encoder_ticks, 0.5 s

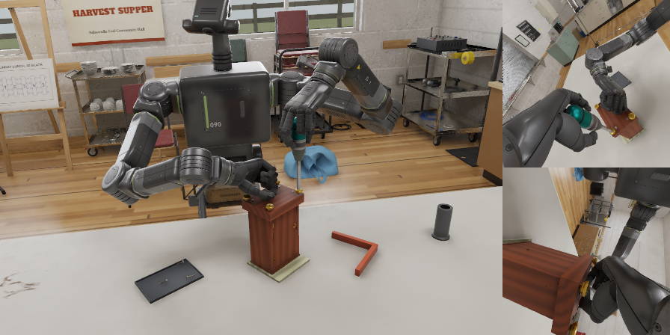R joints 62 18 -49 87 107 -72 -124, 475 86 198, 37 79 -50, -91 42 -1, 0, tips 17 38 106, 18 57 108, 6 43 74, -10 40 66, -21 39 59. L joints 83 42 -41 105 91 -91 -2, 466 144 335, 5 -4 -100, -50 87 -6, 40, tips 15 -20 124, 24 -74 125, 6 -74 126, -10 -41 66, -21 -39 59. Torso joints 245. Base. Camera 1331 -71 654, -91 10 -40, 13 99 -5
2748,2253,1492,3043,3265,1230,633,0,17,38,106,18,57,108,6,43,74,-10,40,66,-21,39,59,2987,2524,1583,3239,3080,1007,2028,40,15,-20,124,24,-74,125,6,-74,126,-10,-41,66,-21,-39,59,245,0,0,2048

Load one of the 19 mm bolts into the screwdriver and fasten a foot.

2743,2253,1490,3040,3264,1228,629,0,20,39,106,19,57,108,6,43,74,-10,40,66,-21,39,59,2981,2526,1582,3246,3077,1012,2030,40,15,-19,124,24,-74,125,6,-74,126,-10,-41,66,-21,-39,60,245,0,0,2048
